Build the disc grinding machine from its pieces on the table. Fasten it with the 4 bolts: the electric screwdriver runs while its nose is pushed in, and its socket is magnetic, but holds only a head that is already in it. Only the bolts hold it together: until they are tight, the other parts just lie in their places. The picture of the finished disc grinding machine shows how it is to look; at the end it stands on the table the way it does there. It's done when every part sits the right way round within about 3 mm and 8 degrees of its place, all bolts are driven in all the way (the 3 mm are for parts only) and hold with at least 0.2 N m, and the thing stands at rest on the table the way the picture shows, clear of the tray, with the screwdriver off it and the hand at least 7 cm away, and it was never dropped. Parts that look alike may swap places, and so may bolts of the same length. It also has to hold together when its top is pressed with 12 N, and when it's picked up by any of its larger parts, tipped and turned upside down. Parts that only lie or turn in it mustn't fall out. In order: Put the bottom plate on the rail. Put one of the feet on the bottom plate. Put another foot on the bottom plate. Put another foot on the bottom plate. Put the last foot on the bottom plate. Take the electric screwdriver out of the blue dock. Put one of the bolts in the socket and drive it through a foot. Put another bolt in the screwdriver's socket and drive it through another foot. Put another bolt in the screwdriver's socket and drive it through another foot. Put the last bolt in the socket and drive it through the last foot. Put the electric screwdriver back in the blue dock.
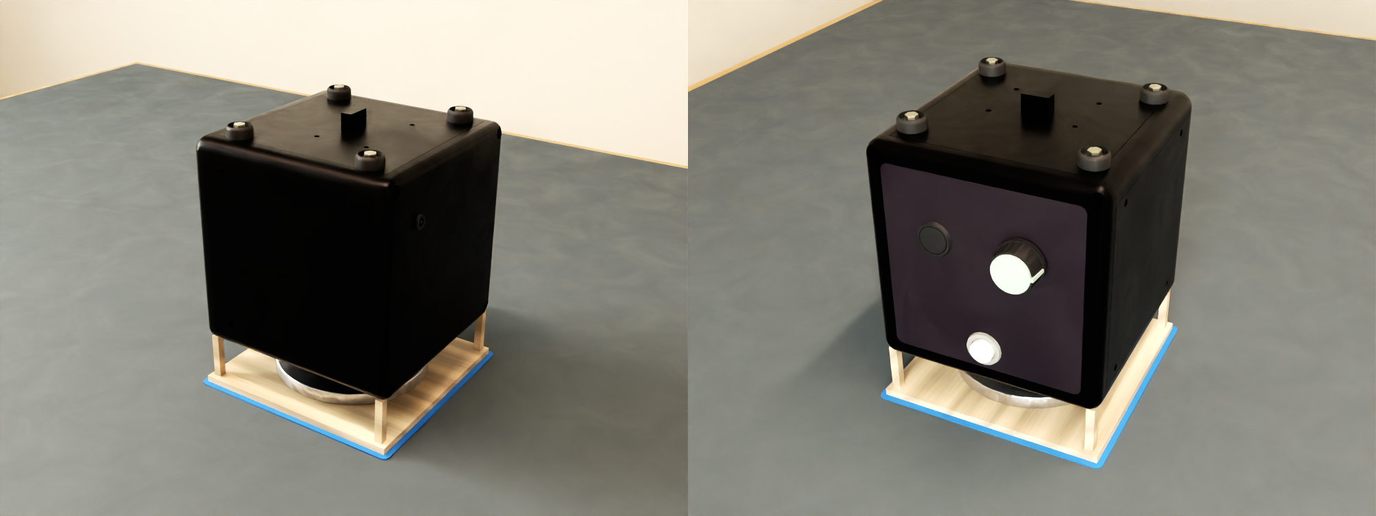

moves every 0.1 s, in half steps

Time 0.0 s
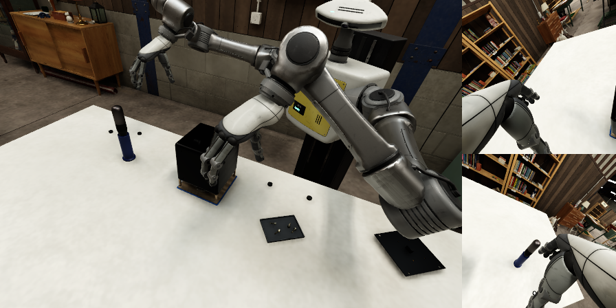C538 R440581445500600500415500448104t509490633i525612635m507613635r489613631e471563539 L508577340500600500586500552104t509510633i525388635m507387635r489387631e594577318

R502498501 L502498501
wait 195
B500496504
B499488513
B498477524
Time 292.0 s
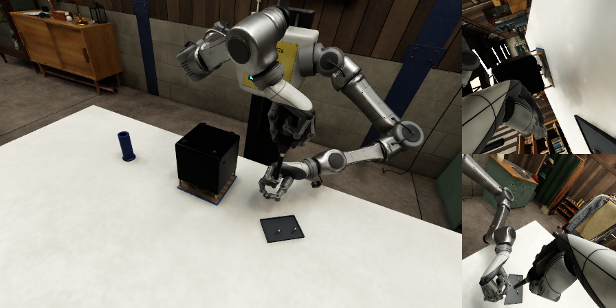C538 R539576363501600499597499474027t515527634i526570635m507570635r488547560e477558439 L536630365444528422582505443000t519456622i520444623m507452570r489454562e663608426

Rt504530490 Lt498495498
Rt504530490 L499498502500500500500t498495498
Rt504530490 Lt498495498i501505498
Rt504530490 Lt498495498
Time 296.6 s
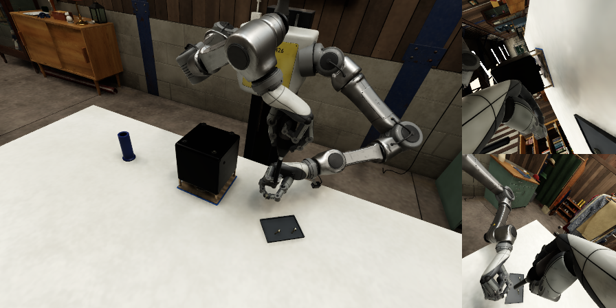C538 R539580363501600499597499475027t515527634i526570635m507570635r488547560e477560439 L536630365444527421582504443000t519456623i520444624m507452569r489454562e663609426

R493532506t505530490 Lt498495498
R495530507500498500500t505530490 Lt498495498
R496526505500498500500t505530490 Lt498495498
R498520506t505530490 Lt498495498
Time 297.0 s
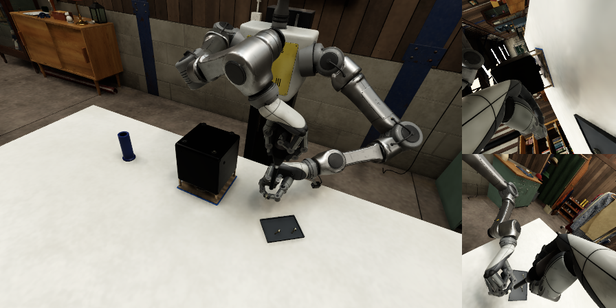C538 R537587363500600500597500477027t515527634i526570635m507570635r488547560e476565440 L536630365444527421582504443000t519456623i520444624m507452569r489454562e663609426

R500514504t505530490 Lt498495498
R499508504t505530490 Lt498495498
R499504504t505530490 Lt498495498
Rt505530490 Lt498495498
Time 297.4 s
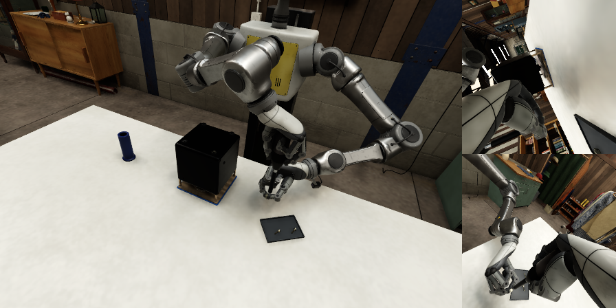C538 R537590363500600500597500477027t515527634i526570635m507570635r488547560e476567440 L536630365444527421582504443000t519456623i520444624m507452569r489454562e663609426

R500496504500498500500t505530490 Lt498495498
Rt505530490 Lt498495498
R499496504t505530490 Lt498495498
Rt505530490 Lt498495498
Rt505530490 Lt498495498
Rt505530490 Lt498495498
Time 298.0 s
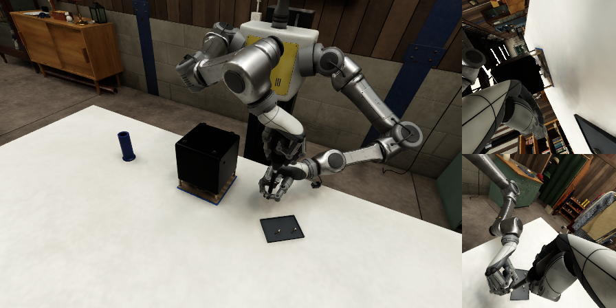C538 R537590363500600501598500478027t515527634i526570635m507570635r488547560e476567440 L536630365444527421582504443000t519456623i520444624m507452569r489454562e663609426

Lt498495498
Lt498495498
Lt498495498
Lt498495498
Lt498495498
Lt498495498
Lt498495498
Lt498495498
Lt498495498
Lt498495498
Lt498495498
Lt498495498
Lt498495498
Lt498495498
Lt498495498
Lt498495498
Lt498495498
Lt498495498
Lt498495498
Lt498495498
Lt498495498
Lt498495498
Lt498495498
Lt498495498
Lt498495498
Lt498495498
Lt498495498
Lt498495498
Lt498495498
R498498506 Lt498495498
R495502509500502500500 Lt498495498
R492504510 Lt498495498
R490504509500502500500 Lt498495498
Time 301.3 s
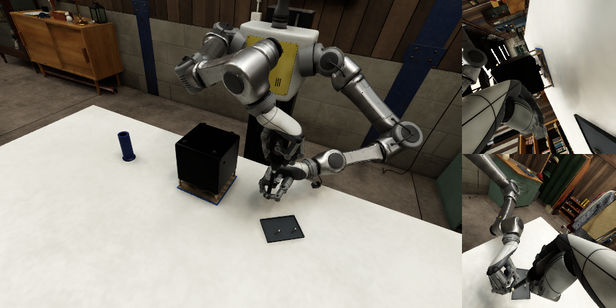C538 R537592364500600501597500477027t515527634i526570635m507570635r488547560e475568440 L536630365444527421582504443000t519456623i520444624m507452569r489454562e663609426

R493504506 Lt498495498
R497504503500502500500m499486494 L499496504t498495498
R499500504 Lt498495498
Lt498495498
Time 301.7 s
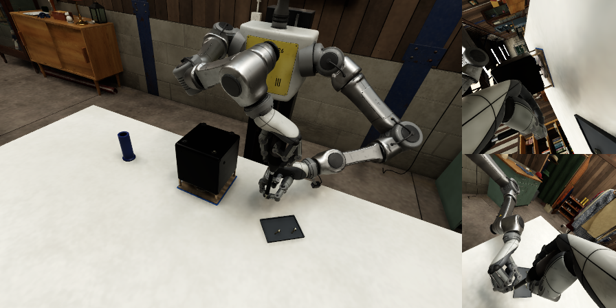C538 R536593364500600501597500476027t515527634i526570635m506570635r488547560e474570441 L536630365444527421582504443000t519456623i520444624m507452569r489454562e663609426

Lt498495498
Lt498495498
Lt498495498
Lt498495498
Lt498495498
Lt498495498
Lt498495498
Lt498495498
Lt498495498
Lt498495498
Lt498495498
Rm499487495 Lt498495498
Lt498495498
Rm500487495 Lt498495498
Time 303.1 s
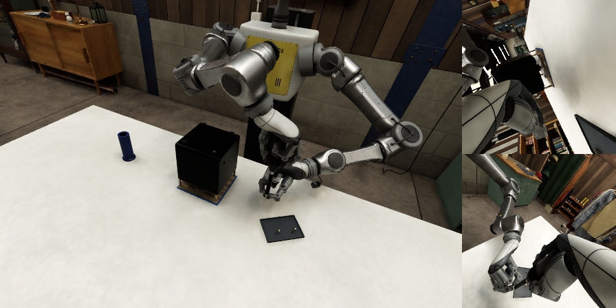C538 R536593364500600501597500476026t515527634i526570635m505570635r488547560e474570441 L536630365444527421582504443000t519456623i520444624m507452569r489454562e663609426

Ri498485495 Lt498495498
Lt498495498
Lt498495498
Lt498495498
Lt498495498
Lt498495498
Lt498495498
Lt498495498
Lt498495498
Lt498495498
R499498504 Lt498495498
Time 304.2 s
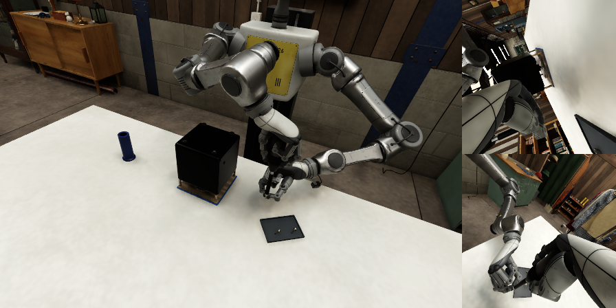C538 R536593364500600501597500476026t515527634i527569635m506570635r488547560e474570441 L536630365444527421582504443000t519456623i520444624m507452569r489454562e663609426

R499500502 Lt498495498
R499500502 Lt498495498
R500500504 Lt498495498
R499502504 Lt498495498
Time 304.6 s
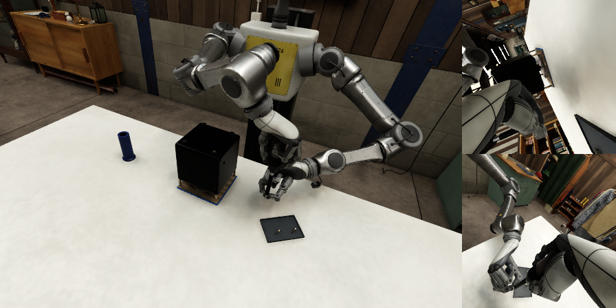C538 R536594364500600501597500476026t515527634i527569635m506570635r488547560e474570441 L536630365444527421582504443000t519456623i520444624m507452569r489454562e663609426

Lt498495498
R499498504 Lt498495498
Lt498495498
R499496502 Lt498495498
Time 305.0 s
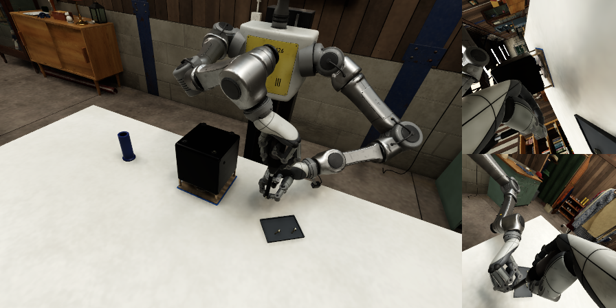C538 R536595364500600501597500476026t515527634i527569635m506570635r488547560e474571441 L536630365444527421582504443000t519456623i520444624m507452569r489454562e663609426

R501496503 Lt498495498
R502496505 Lt498495498
R502496507498502499500 Lt498495498
R500496506498506499500 Lt498495498
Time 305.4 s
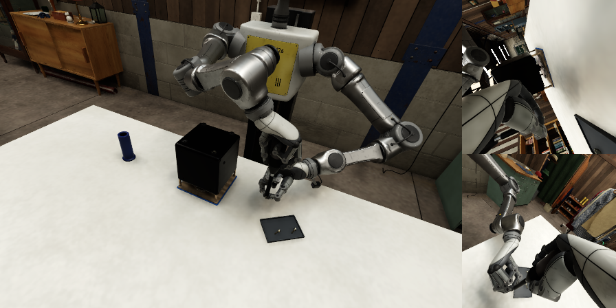C538 R536595364500600500597500475026t515527634i527569635m506570635r488547560e474571441 L536630365444527421582504443000t519456623i520444624m507452569r489454562e663609426

R498494506500512500500 Lt498495498
R497496503500512500500 Lt498495498
R497496501500510500500 Lt498495498
R497496501 Lt498495498
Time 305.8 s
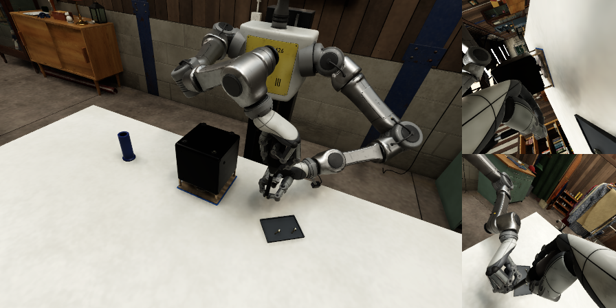C538 R536595364499600501594501467026t515527634i527569635m506570635r488547560e472572441 L536630365444527421582504443000t519456623i520444624m507452569r489454562e663609426

R499496502 Lt498495497
R499496502498494499500 Lt498495497
R500496504498490499500 Lt498495498
R500496504500488500500 Lt498495498i501504498
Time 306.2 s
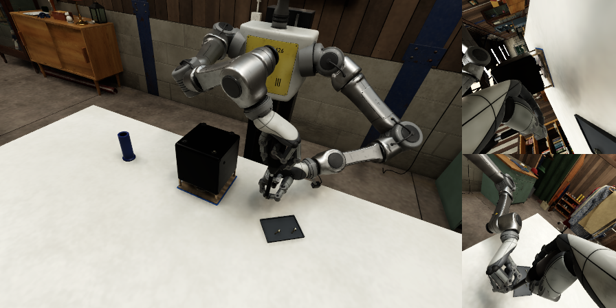C538 R536595364500600500596500471026t515527634i527569635m506570635r488547560e472572441 L536630365444527421582504443000t518456623i520444624m507452569r489454562e663609426

R500496506500486500500 Lt498494498
R500496506500486500500 Lt498495498
R498496506500486500500 Lt498495498
R499496504500488500500 Lt498495498
